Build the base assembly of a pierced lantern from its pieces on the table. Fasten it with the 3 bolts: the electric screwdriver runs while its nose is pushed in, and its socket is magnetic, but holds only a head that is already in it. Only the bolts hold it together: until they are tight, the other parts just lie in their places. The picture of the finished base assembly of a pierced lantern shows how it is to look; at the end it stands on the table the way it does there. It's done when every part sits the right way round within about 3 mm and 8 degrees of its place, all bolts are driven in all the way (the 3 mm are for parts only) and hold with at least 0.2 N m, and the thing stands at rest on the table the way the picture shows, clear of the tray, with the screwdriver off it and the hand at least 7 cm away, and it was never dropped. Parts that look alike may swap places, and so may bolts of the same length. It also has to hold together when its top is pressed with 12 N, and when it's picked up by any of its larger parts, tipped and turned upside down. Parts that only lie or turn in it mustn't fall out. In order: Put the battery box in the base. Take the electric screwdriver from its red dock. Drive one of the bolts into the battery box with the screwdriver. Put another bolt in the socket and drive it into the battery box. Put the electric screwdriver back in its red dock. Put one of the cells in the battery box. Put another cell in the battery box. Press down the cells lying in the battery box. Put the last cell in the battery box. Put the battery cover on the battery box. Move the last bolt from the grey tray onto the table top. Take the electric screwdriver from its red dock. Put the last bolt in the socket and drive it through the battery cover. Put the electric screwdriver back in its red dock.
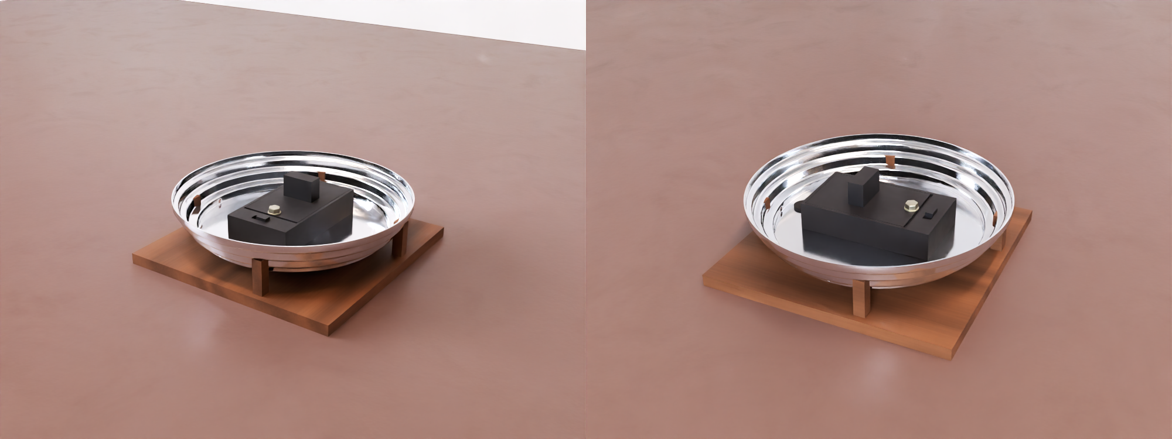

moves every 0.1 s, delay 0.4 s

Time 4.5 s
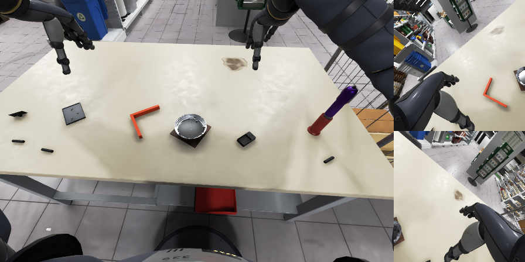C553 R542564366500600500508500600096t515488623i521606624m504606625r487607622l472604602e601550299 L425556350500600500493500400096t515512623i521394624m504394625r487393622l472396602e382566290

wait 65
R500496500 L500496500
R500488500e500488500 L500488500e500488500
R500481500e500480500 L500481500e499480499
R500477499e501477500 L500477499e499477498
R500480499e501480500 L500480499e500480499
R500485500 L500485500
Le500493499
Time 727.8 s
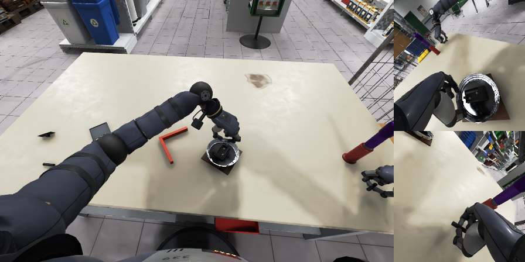C553 R651645294500600500459500591000t518536606i519557607m507545565r490542557l478541552e621599208 L528635337500600500405500530008t517470606i518436608m506457574r490460566l479461559e441599305

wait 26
Rt500503499
R500501499
R500504499
R499508500
R499511500
R500512499
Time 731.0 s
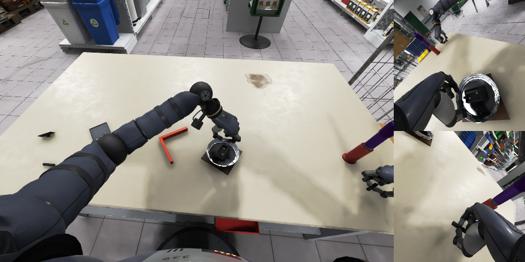C553 R651645294500600500459500591000t518536606i519557607m507545564r490542557l478541552e621599208 L528635337500600500405500530008t517470606i518436608m506457574r490460566l479461559e441599305

R500511499
R500507500
R500503500
Rt500502499i500499499
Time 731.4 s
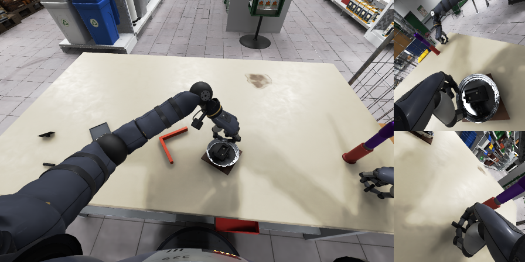C553 R651649293500600500459500591000t518536606i519557607m507545564r490542557l478541552e620601208 L528635337500600500405500530008t517470606i518436608m506457574r490460566l479461559e441599305

Rt500499500i500501500
hold
Rt500499500
hold
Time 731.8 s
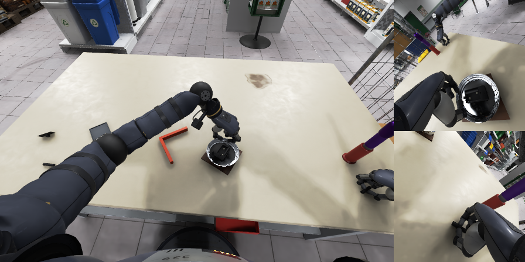C553 R651652293500600500459500591000t518536606i519557607m507545564r490542557l478541552e619601209 L528635337500600500405500530008t517470606i518436608m506457574r490460566l479461559e441599305

hold
hold
hold
hold
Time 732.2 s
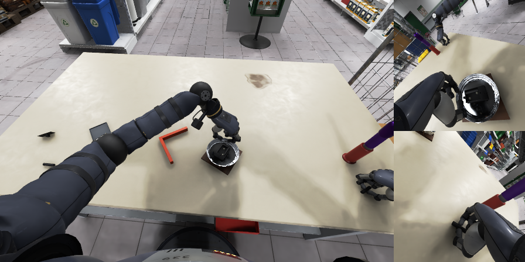C553 R651652293500600500459500591002t517535606i519558607m507545564r490542557l478541552e619601209 L528635337500600500405500530008t517470606i518436608m506457574r490460566l479461559e441599305

hold
R499500501
hold
R499500502
hold
R500501501
hold
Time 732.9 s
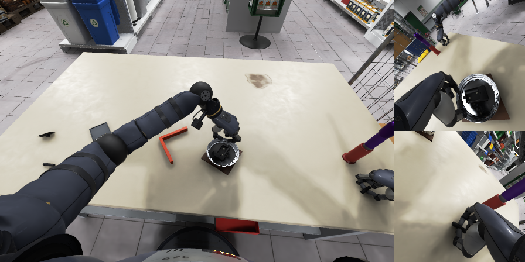C553 R651652293500600500459500591002t517535606i519558607m507545564r490542557l478541552e619602209 L528635337500600500405500530008t517470606i518436608m506457574r490460566l479461559e441599305

hold
hold
hold
hold
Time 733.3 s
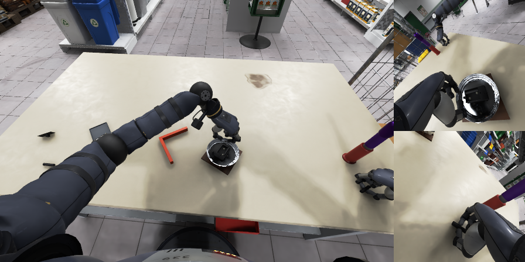C553 R651652294500600500459500591002t518535606i519558607m507545564r490542557l478541552e619602209 L528635337500600500405500530008t517470606i518436608m506457574r490460566l479461559e441599305

Rt501500500
Ri500501500
hold
hold
hold
Rt500500501
Ri499500501
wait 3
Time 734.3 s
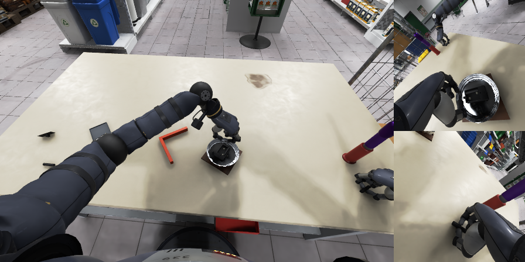C553 R651652294500600500459500591002t518535606i519559607m507545564r490542557l478541552e619602209 L528635337500600500405500530008t517470606i518436608m506457574r490460566l479461559e441599305

hold
Rt499500500
hold
hold
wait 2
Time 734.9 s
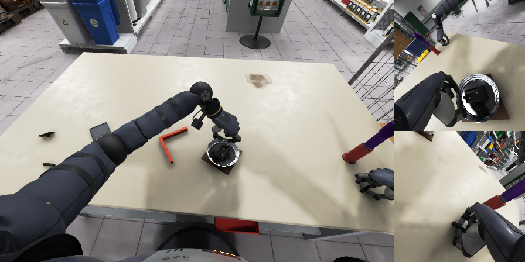C553 R651652294500600500459500591002t518535606i518558607m507545564r490542557l478541552e619602209 L528635337500600500405500530008t517470606i518436608m506457574r490460566l479461559e441599306

hold
hold
hold
Ri500500499
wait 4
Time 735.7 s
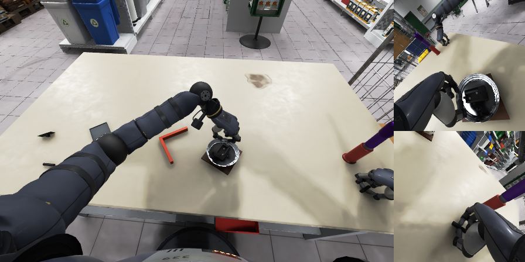C553 R651652294500600500459500591002t517535606i518558607m507545564r490542557l478541552e619602209 L528635337500600500405500530008t517470606i518436608m506457574r490460566l479461559e441599305

hold
Rt501500500
hold
hold
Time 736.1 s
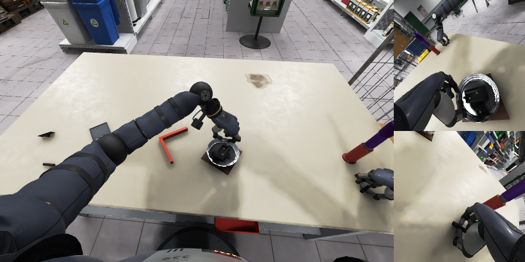C553 R651652294500600500459500591002t517535606i518559606m507545564r490542557l478541552e619602209 L528635337500600500405500530008t517470606i518436608m506457574r490460566l479461559e441599305

Ri500500501
hold
hold
hold
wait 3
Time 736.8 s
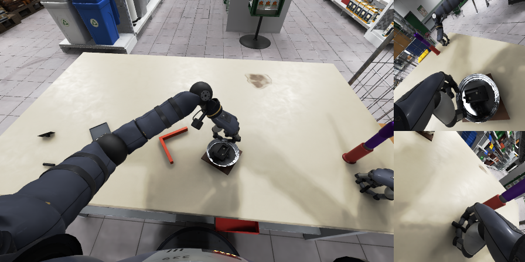C553 R651652294500600500459500591002t518535606i518558607m507545564r490542557l478541552e619602209 L528635337500600500405500530008t517470606i518436608m506457574r490460566l479461559e441599305

hold
Rt500500501
hold
hold
Rt499500500
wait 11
Rt501500500
hold
Ri500499500
hold
hold
hold
hold
hold
hold
hold
hold
Rt499500500i499500500
hold
hold
hold
hold
Rt501500500
hold
hold
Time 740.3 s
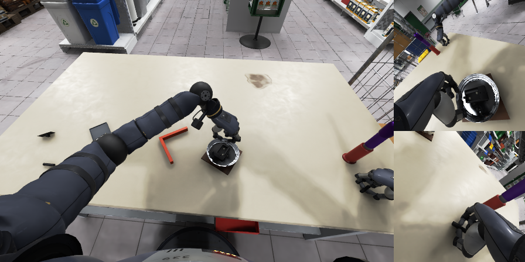C553 R651652294500600500459500591002t518535606i518558607m507545564r490542557l478541552e619602209 L528635337500600500405500530008t517470606i518436608m506457574r490460566l479461559e441599305

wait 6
Ri500501500
Rt500498500i499503499
Rt500497501i499503500
hold
hold
hold
hold
Ri500499500
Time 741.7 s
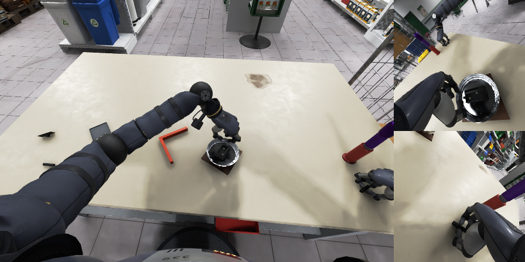C553 R651652294500600500459500591004t518534606i518561607m507545564r490542557l478541552e619602209 L528635337500600500405500530008t517470606i518436608m506457574r490460566l479461559e441599305

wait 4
Ri500501501m499499510r500498509l501498507
R499500500t500500501i500500501m500498508
R499500501i500499501m500499508
Rt500502499i500498500m500500502r500500502
R500500501t500504498i500497499m500501498r500500497l500500498
R500500501t500505498m500500497
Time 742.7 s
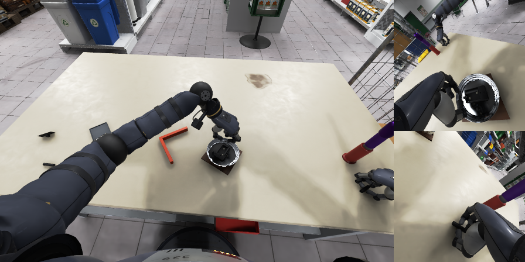C553 R651652294500600500459500591004t518533607i518561607m506543571r490540564l479539558e619602209 L528635337500600500405500530008t517470606i518436608m506457574r490460566l479461559e441599305

Rt500500501i500501500m500500501r500500501l500500501
Rt500498501i500501501m500500502r500500502l500500502
hold
Ri500501501m500501501r500500501
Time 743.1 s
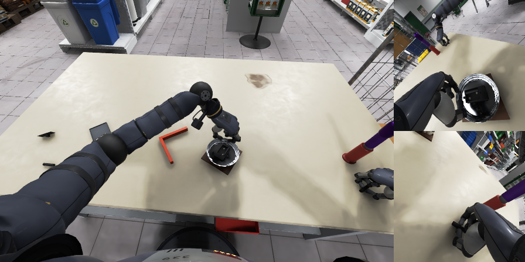C553 R651652294500600500459500591001t518535606i518559607m506543572r490540564l479539558e619602209 L528635337500600500405500530008t517470606i518436608m506457574r490460566l479461559e441599305

hold
hold
hold
hold
